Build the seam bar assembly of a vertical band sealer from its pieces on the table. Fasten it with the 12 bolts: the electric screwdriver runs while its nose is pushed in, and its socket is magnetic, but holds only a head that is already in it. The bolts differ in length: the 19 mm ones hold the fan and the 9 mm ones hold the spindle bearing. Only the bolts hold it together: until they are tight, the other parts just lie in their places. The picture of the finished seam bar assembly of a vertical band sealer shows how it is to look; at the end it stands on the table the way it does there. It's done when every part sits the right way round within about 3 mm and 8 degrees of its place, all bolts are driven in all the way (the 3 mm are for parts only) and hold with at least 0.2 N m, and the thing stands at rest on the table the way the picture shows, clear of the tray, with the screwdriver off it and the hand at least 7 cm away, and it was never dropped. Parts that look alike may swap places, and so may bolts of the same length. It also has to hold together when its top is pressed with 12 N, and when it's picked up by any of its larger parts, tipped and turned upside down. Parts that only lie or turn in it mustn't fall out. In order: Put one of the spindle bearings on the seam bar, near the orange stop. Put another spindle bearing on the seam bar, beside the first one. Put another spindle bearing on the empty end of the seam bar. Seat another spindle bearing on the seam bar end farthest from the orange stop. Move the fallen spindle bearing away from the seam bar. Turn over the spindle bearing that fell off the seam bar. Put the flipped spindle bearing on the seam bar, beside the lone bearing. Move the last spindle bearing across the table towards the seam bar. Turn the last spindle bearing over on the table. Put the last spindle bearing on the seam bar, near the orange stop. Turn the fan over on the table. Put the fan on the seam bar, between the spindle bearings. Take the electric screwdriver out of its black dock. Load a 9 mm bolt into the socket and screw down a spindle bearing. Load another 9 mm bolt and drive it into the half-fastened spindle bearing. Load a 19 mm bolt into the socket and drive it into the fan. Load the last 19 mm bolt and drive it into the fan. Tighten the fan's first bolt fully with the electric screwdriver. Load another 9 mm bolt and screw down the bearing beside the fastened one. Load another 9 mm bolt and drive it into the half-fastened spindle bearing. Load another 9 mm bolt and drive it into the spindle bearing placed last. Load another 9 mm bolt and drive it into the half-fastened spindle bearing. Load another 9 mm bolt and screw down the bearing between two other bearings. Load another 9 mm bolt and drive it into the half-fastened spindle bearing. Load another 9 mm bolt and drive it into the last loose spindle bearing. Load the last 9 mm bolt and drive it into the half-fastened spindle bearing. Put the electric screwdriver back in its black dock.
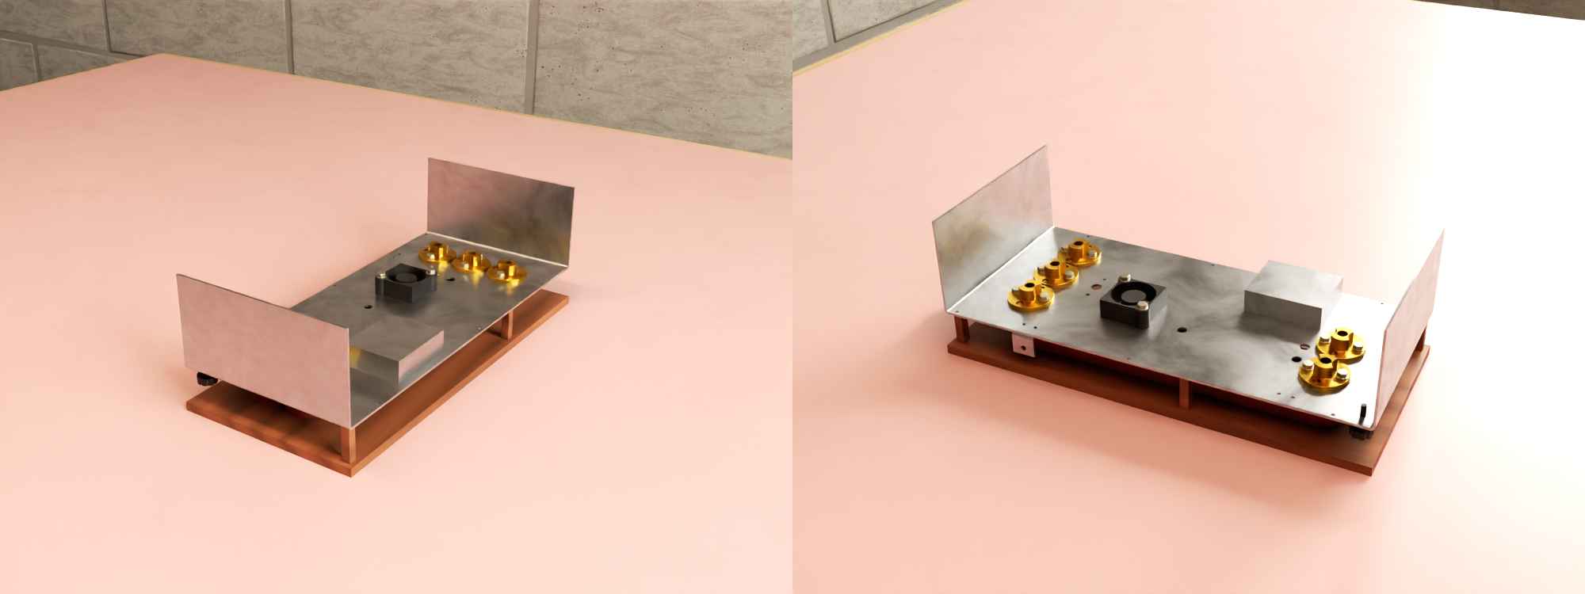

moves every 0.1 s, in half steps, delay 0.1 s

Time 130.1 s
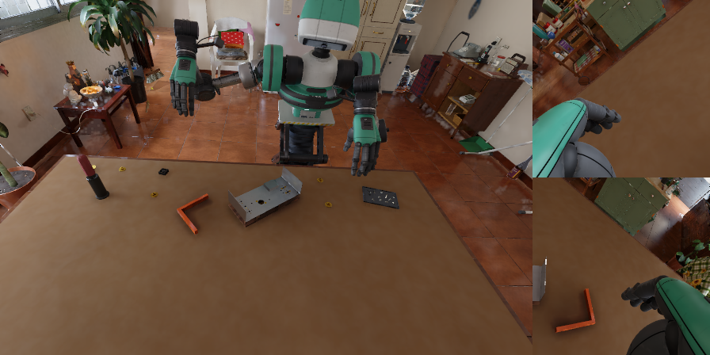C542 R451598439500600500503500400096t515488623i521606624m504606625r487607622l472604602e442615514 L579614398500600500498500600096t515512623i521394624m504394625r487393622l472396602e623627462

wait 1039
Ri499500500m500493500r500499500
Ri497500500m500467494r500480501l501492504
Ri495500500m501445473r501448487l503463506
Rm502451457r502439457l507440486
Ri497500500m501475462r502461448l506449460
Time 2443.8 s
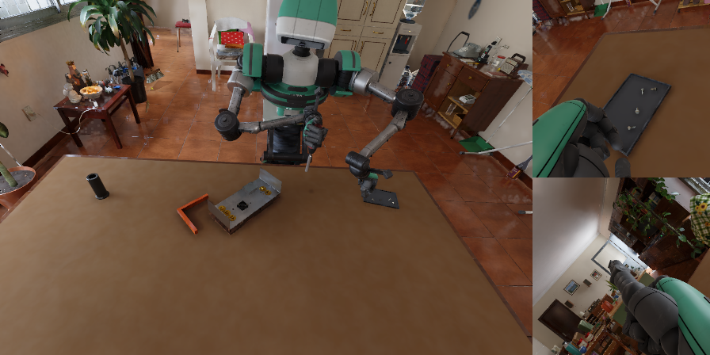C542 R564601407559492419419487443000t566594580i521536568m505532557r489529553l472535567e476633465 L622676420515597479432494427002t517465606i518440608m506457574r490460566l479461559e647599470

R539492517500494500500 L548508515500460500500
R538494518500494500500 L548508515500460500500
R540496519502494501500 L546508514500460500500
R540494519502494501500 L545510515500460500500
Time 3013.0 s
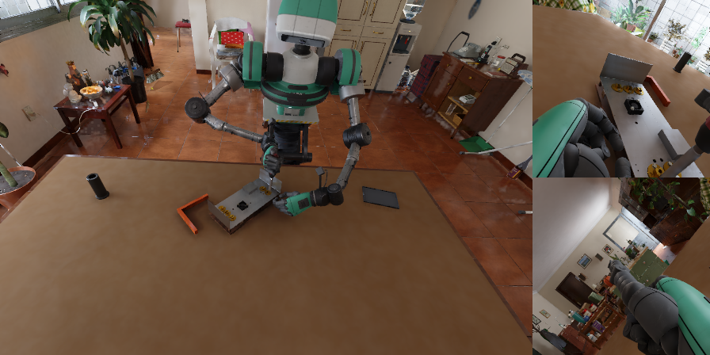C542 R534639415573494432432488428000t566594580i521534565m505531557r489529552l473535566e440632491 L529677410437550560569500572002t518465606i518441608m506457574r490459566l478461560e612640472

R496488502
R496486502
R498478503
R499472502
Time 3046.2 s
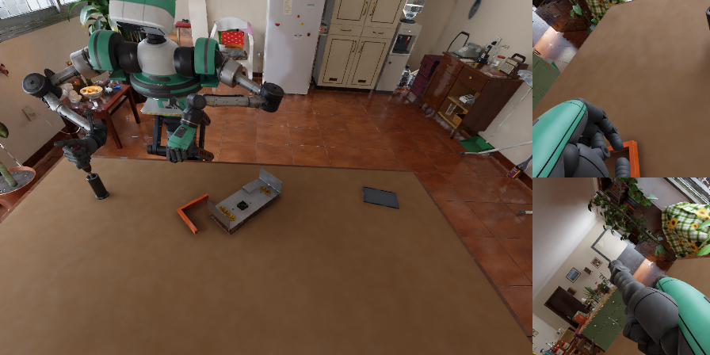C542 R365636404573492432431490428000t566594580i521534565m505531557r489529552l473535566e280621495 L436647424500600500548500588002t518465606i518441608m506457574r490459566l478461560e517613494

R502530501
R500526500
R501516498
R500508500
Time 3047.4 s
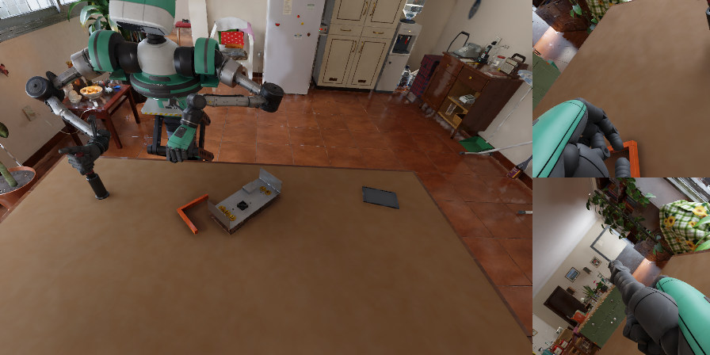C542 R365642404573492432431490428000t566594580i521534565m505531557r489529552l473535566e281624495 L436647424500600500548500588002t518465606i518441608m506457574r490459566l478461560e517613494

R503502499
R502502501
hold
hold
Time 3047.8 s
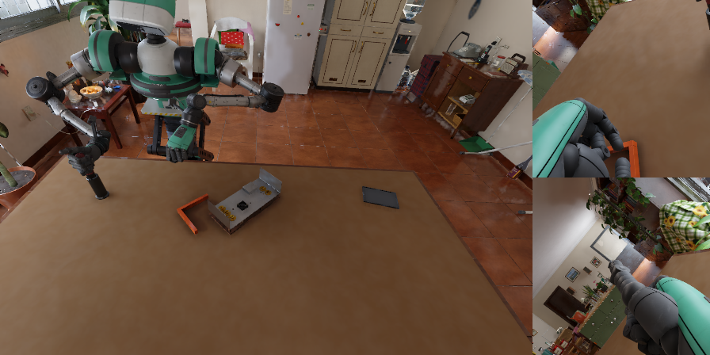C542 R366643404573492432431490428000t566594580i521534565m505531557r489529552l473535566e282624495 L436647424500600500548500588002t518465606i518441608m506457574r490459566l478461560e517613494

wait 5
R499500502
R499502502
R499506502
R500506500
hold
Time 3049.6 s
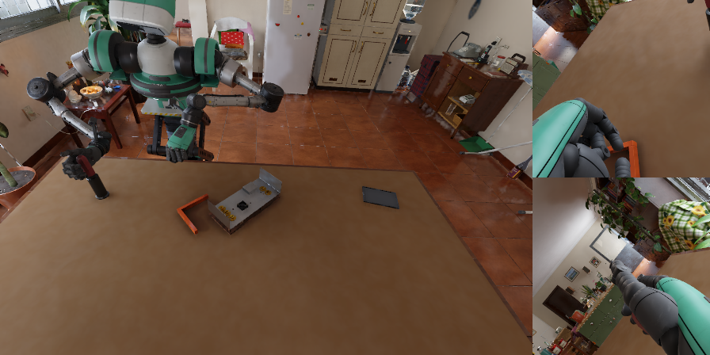C542 R365645404573493432431490428000t564595580i522575604m505577608r487573605l469564591e282625495 L436648424500600500548500588002t518465606i518441608m506457574r490459566l478461560e517613494

Rr500503500
R496500502m500503501
R487504506
R477506509
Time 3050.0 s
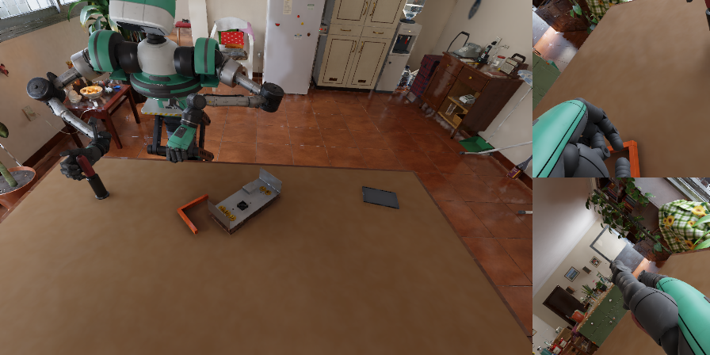C542 R365645404573493432431490428000t564595580i523581605m505584611r487578606l468568591e282624495 L436647424500600500548500588002t518465606i518441608m506457574r490459566l478461560e517613494

R465504506
R457500500
R448500502
R443500513
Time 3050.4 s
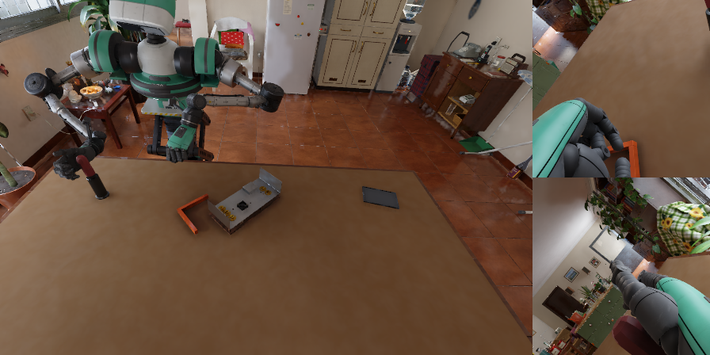C542 R358646405573493432431490428000t564595580i523581605m505584611r487578606l468568591e279621498 L436647424500600500548500588002t518465606i518441608m506457574r490459566l478461560e517613494

R437502537
R436504553
R440504558
R450502546
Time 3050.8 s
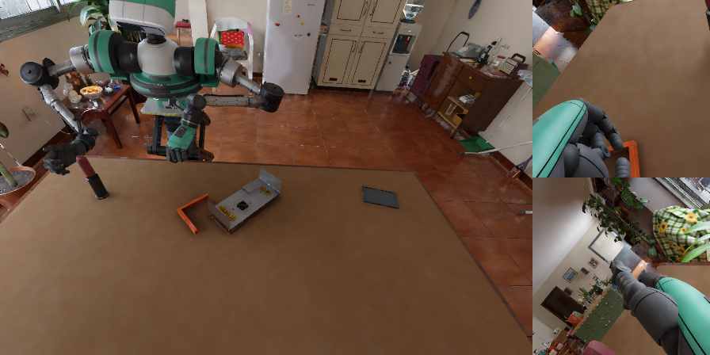C542 R345646413572493431431490428000t564595580i523581605m505584611r487578606l468568591e274613506 L436647424500600500548500588002t518465606i518441608m506457574r490459566l478461560e517613494

R473502526
hold
R500500500
hold
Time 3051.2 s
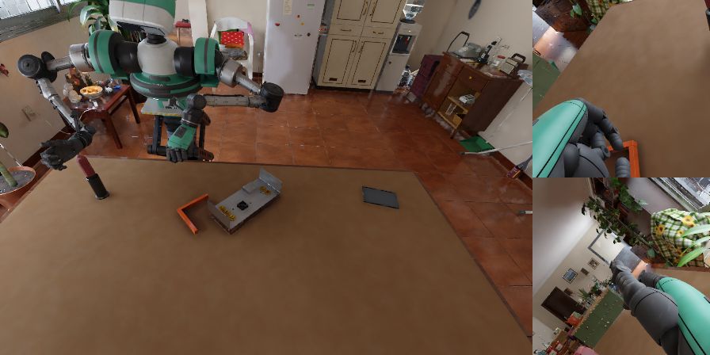C542 R340647417573493432431490428000t564595580i523581605m505584611r487578606l468568591e271608511 L436647424500600500548500588002t518465606i518441608m506457574r490459566l478461560e517613494

hold
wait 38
Lt500504501i499496500
Lt500509501i499490500
Lt499514500i498486499
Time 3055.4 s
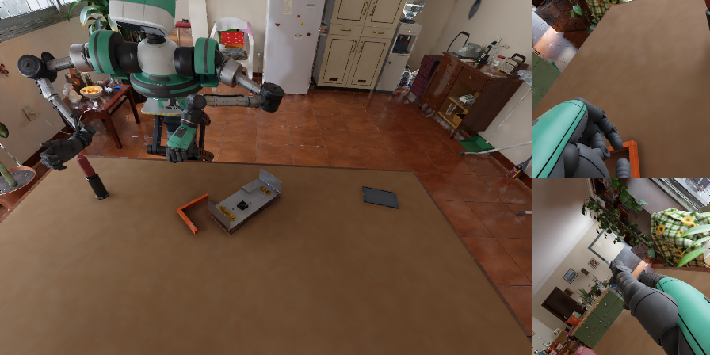C542 R340647417573493432431490428000t564595580i523581605m505584611r487578606l468568591e271608511 L436647424500600500548500588005t517468607i518438608m506457574r490459566l478461560e517613494

Lt498516503i498484502
Lt497515508i498484510
Lt498514514i499486517
Lt502518514i500485513
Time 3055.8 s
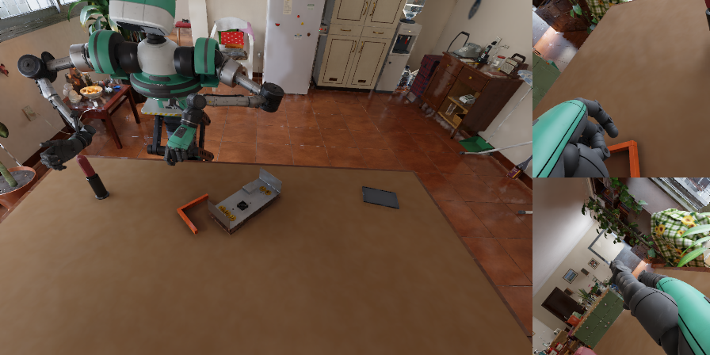C542 R340647417573493432431490428000t564595580i523581605m505584611r487578606l468568591e271608511 L436647424500600500548500588031t516485611i515420613m506457574r490459566l478461560e517613494

Lt502519508i500484505
Lt500516501i500486499
hold
Lt499505499
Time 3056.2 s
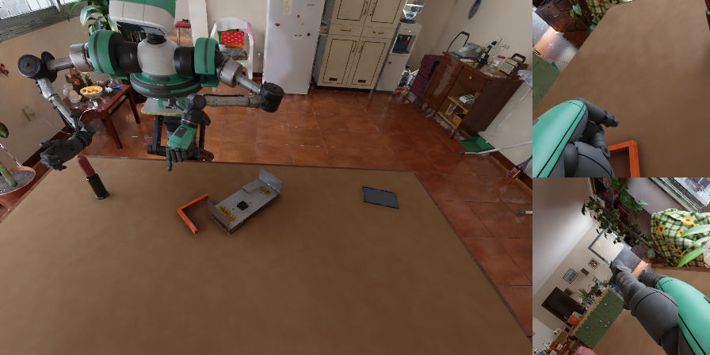C542 R340647417573493432431490428000t564595580i523581605m505584611r487578606l468568591e271608511 L436647424500600500548500588065t516507624i515397625m506457574r490459566l478461560e517613494

hold
hold
hold
hold
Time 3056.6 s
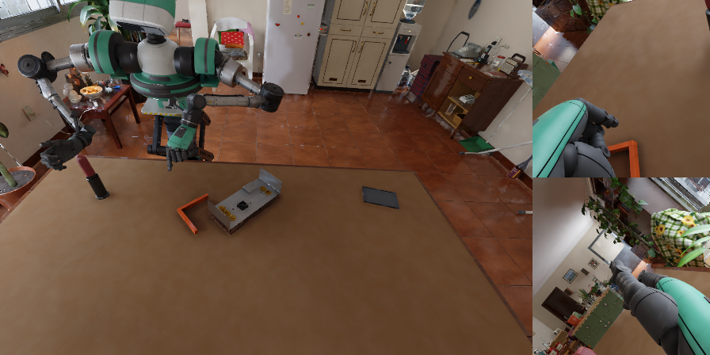C542 R340647417573493432431490428000t564595580i523581605m505584611r487578606l468568591e271608511 L436647424500600500548500588070t515512623i515398625m506457574r490459566l478461560e517613494

hold
hold
hold
hold
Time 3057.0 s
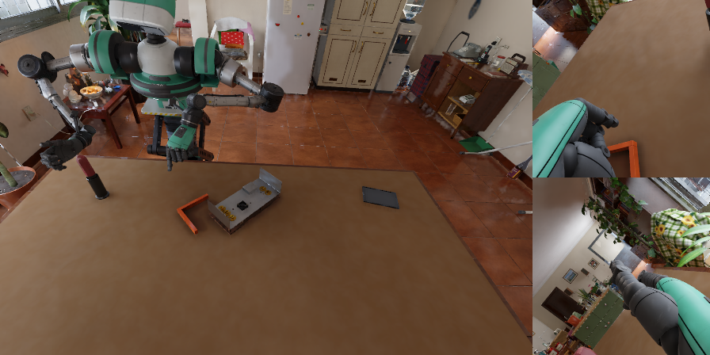C542 R340647417573493432431490428000t564595580i523581605m505584611r487578606l468568591e271608511 L436647424500600500548500588070t515512623i515398625m506457574r490459566l478461560e517613494

done
